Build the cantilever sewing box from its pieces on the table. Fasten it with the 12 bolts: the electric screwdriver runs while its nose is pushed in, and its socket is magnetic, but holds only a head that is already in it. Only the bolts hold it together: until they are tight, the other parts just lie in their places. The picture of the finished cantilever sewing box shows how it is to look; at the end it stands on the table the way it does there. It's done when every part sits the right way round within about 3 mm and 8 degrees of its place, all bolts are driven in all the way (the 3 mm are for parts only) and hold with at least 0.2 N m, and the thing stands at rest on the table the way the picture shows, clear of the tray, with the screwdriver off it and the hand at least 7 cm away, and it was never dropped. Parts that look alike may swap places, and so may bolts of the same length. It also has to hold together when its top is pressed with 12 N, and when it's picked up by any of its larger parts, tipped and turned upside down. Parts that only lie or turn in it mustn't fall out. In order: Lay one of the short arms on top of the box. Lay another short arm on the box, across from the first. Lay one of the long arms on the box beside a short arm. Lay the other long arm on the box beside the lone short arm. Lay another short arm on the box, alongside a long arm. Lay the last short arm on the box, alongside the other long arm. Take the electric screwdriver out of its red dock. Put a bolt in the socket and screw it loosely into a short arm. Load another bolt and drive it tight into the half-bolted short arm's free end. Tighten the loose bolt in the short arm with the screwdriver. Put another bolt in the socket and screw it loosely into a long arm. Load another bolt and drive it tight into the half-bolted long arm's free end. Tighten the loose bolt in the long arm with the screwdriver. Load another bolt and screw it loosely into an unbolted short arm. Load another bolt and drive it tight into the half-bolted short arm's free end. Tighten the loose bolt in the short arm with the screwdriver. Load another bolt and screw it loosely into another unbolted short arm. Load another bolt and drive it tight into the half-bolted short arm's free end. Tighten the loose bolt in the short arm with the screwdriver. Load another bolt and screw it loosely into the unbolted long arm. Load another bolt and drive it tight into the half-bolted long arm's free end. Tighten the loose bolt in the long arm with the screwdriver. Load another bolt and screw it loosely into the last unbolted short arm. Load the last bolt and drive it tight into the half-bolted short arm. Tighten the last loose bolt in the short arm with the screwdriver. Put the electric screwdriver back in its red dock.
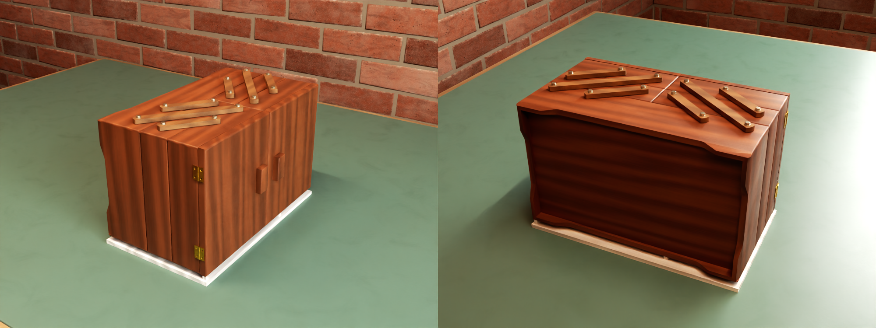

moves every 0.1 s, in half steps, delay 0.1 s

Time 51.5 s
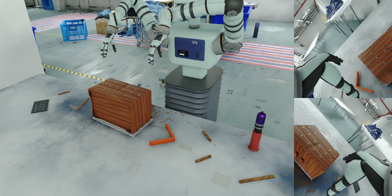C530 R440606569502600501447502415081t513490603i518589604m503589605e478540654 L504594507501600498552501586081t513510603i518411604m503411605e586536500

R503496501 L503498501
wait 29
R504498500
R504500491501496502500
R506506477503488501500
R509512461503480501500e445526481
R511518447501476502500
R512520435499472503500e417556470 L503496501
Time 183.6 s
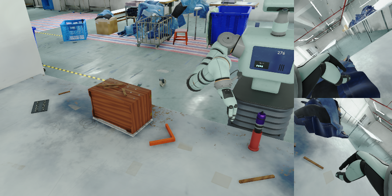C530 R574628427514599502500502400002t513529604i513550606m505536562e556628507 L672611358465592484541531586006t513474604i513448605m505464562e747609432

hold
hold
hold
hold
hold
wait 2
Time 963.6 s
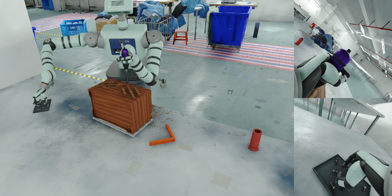C530 R320687561520594472415502448006t515526590i515552591m505537563e318610651 L460598517441495419419499559000t511463596i517473598m505463569e499662596

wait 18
Li504518486
hold
hold
Li504519485
hold
hold
hold
hold
hold
hold
hold
hold
hold
hold
hold
hold
hold
hold
R502494502
R502488502
R502480502t500501500i500499500
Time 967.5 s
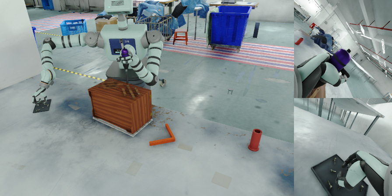C530 R319686562520594472415502448006t515526590i515552591m505537563e318609652 L460598517441495419419499559000t511463596i517473598m505463569e499662596

R502472502500494500500t500504498i500496498m500500498
R500468500500486500500t501508497i502492497m500500497
R502474498500478500500t501511495i502490495
R502486498500472500500t500498502i500502502m500500501
R502500498500466500500
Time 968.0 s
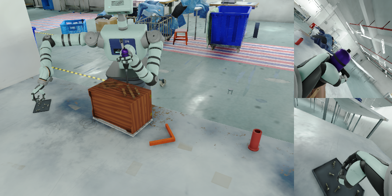C530 R319681562523594475422502437000t515534587i517545588m505537560e318604654 L460598517441495419419499559000t511463596i517473597m505463569e499662596

R502512498498466500500
R502520498498472500500i499503501
R502520500500478500500t500499500
R502514502500486500500
R502506502
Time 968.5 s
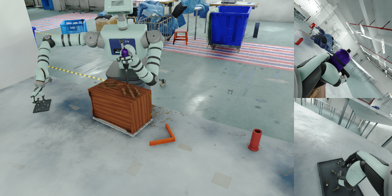C530 R319685561529594481441502419004t515528591i515551592m505537562e318606652 L460598517441495419419499559000t511463596i517473597m505463569e499662596

R502500502
hold
hold
hold
hold
hold
hold
hold
hold
Li504518486
hold
hold
Li504519485
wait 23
R506500500
R514504493
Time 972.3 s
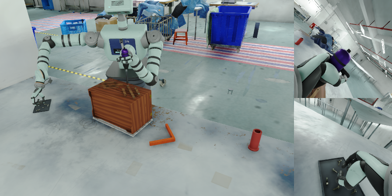C530 R319686561530594482442502418004t515528590i515551592m505537562e318607652 L460598517441495419419499559000t511463596i517473597m505463569e499662596

R516510491500502500500
R516514495
R510512499500502502500
R506510502
R502508502
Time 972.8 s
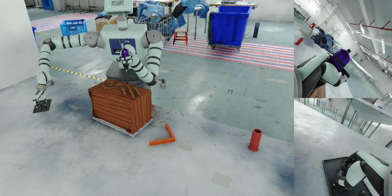C530 R322690559529594481441502419004t515528590i515551592m505537562e318612650 L460598517441495419419499559000t511463596i517473597m505463569e499662596

R502508502
R502506502
Rt500500501i500499501
Rt500502500i500498500
Rt500505498i501495498m500500498
